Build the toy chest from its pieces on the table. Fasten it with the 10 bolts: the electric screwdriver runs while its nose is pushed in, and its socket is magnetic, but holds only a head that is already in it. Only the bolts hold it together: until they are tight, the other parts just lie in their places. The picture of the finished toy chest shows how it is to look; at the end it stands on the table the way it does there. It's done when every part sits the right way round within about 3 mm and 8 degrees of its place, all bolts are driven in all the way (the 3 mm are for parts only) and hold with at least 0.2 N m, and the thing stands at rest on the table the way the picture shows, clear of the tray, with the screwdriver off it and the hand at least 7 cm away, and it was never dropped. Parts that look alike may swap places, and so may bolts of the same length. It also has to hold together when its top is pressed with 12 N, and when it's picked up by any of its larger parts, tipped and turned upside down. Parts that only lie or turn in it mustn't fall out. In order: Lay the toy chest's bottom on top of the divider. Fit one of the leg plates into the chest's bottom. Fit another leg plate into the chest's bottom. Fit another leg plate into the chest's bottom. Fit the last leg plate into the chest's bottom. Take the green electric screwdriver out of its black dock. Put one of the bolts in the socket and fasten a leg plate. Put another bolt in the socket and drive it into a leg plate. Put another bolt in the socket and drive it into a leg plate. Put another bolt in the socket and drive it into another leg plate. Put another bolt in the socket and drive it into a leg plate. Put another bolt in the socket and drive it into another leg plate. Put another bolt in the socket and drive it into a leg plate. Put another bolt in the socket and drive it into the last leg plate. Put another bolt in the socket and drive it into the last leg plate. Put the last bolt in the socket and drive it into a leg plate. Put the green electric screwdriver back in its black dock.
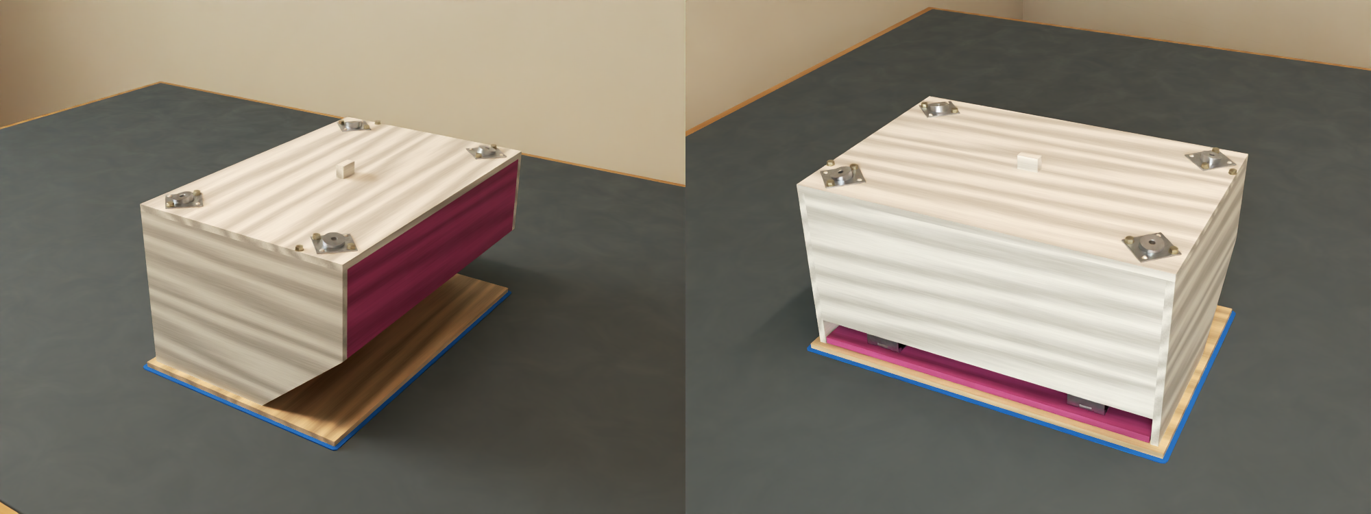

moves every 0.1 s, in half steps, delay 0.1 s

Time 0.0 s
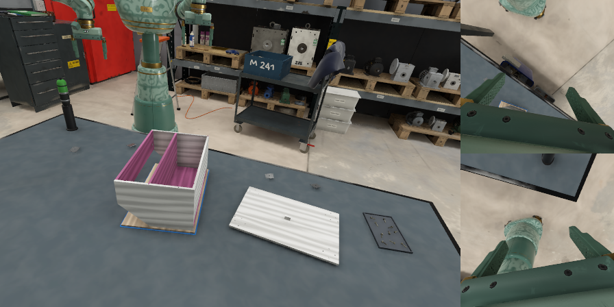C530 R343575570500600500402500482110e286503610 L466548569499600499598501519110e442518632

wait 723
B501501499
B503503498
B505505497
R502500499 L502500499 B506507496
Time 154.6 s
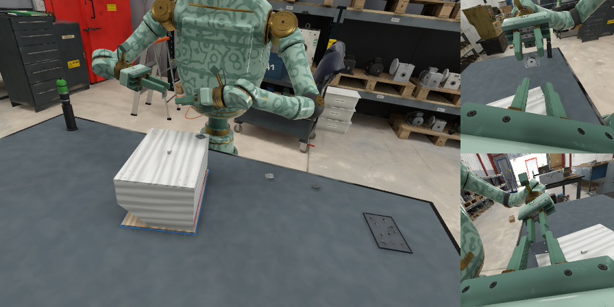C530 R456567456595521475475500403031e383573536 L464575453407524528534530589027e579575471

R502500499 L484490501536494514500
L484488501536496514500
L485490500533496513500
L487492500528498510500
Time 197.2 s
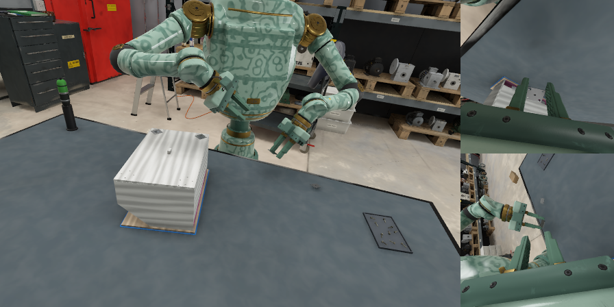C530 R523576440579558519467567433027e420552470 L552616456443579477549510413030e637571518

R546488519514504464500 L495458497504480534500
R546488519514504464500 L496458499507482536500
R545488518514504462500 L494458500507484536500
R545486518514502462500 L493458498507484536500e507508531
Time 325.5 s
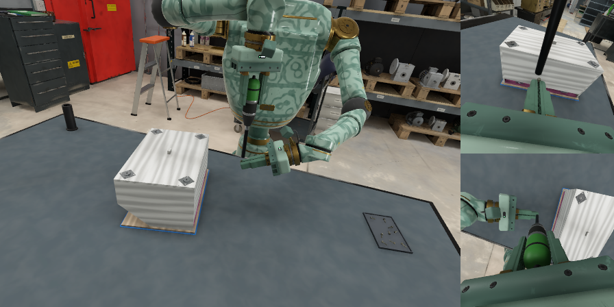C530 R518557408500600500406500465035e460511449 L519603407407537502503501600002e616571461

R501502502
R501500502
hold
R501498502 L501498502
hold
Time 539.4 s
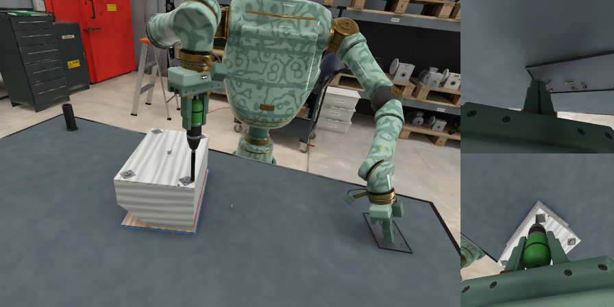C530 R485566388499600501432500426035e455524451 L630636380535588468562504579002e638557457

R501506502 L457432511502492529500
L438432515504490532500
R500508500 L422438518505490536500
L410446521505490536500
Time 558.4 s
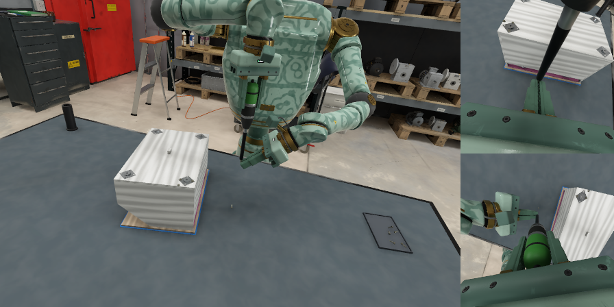C530 R517559409499600500407499464035e459512449 L519603407423564502503501600002e615565455

R501502502500492500500
R501500502500490500500
R501500502500490500500e499514498
R501500502500490500500
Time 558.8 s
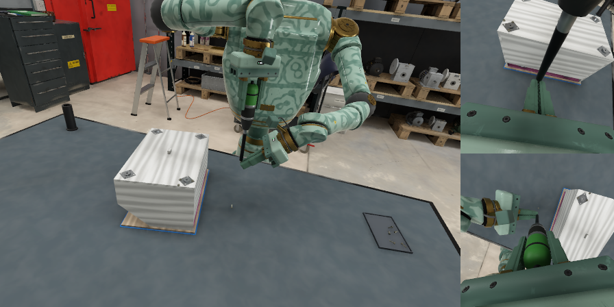C530 R517560409499600500409499458035e459514449 L519603408423564502503501600002e615566455

R501502502500488500500
R501498502500488500500
R501500504500490500500
R501500502500494500500
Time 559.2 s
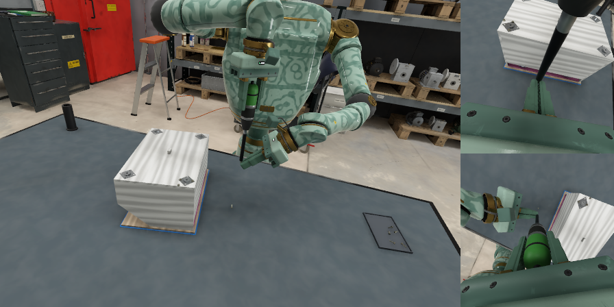C530 R517560409499600500413499451035e459515449 L519603408423564502504501600002e615566455

hold
hold
hold
hold
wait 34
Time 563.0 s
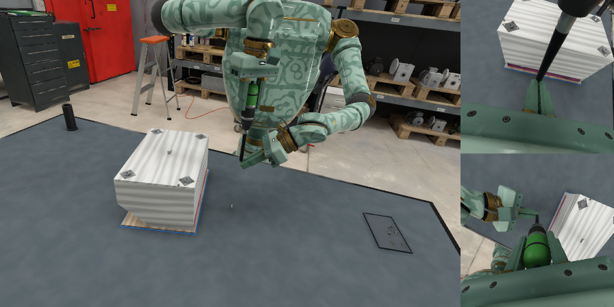C530 R517560409499600500413499450035e460515449 L519603407423564502504501600002e615566455

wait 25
R501496502
R501494502
hold
R501496504
hold
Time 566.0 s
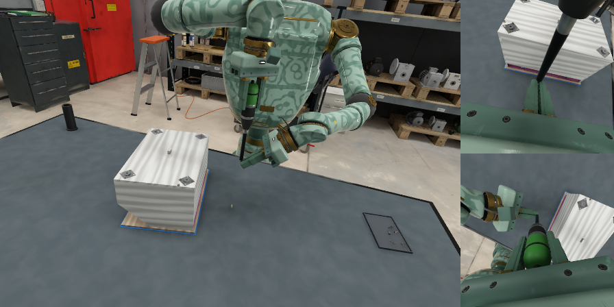C530 R517559409499600500413499450035e459515449 L519602407423564502504501600002e615566455

hold
hold
R501498502
R501500502500506500500
R501500502500510500500
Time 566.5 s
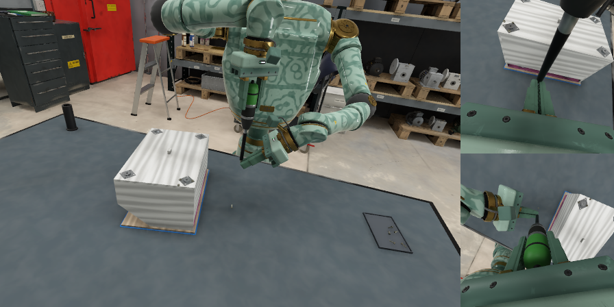C530 R518560409499600500412499452035e459515449 L519603407423564502504501600002e615566455

R501498502500510500500
R501498502500510500500
R501500502500510500500
R501500502500510500500
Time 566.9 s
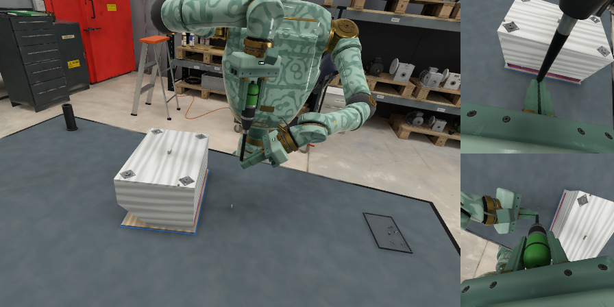C530 R518560409499600500409499459035e459514449 L520603407423564502504501600002e615566455

R500500500500510500500
R500498500500510500500
hold
hold
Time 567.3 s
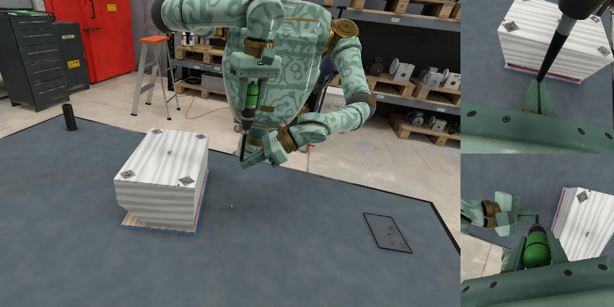C530 R518560409499600500407499464035e460513449 L519603407423564502503501600002e615566455

hold
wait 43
R501500502499494498500
R501500502499490498500
R501500502500488500500
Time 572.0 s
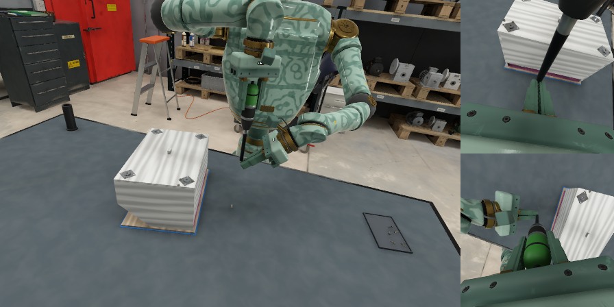C530 R518560409499600500408499460035e459514449 L519603407423564502503501600002e615566455

R501498502500486500500
R501500502500486500500
R501500502500486500500
R501498502500486500500
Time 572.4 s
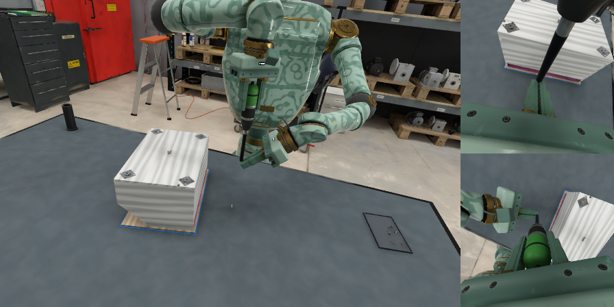C530 R518560409499600500413499450034e460514449 L519603407423564502504501600002e615566455

R501498502500486500500
R501498502500486500500
R501496502500488500500
R501498502500492500500
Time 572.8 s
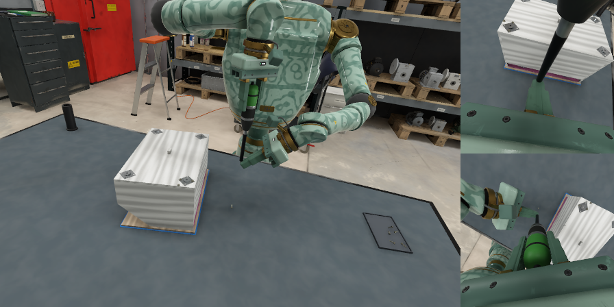C530 R517560409499600500418499443034e460515449 L519603407423564502503501600000e615566455

R501496502
hold
hold
R501498502
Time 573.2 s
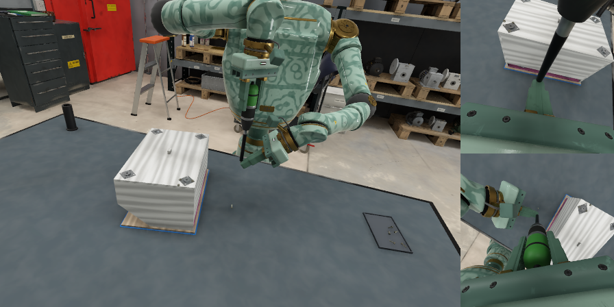C530 R517560409499600500419499442034e460515449 L519603407423564502504501600000e615566455

hold
hold
hold
hold
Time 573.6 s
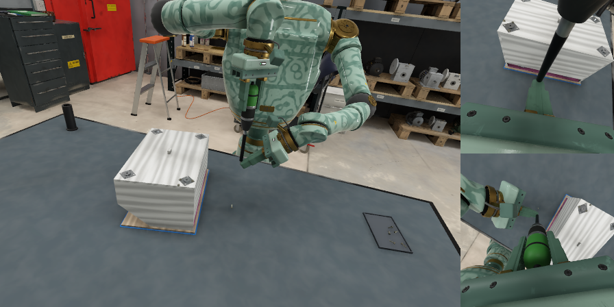C530 R518560409499600500419499442034e460515449 L519603407423564502504501600000e615566455

hold
hold
hold
R501498502499500498500
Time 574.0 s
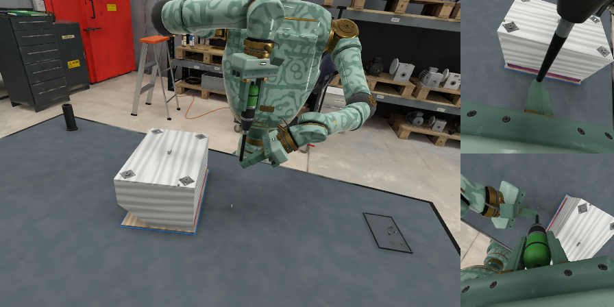C530 R518560409499600500419499442034e460515449 L519603407423564502504501600000e615566455

hold
hold
hold
hold
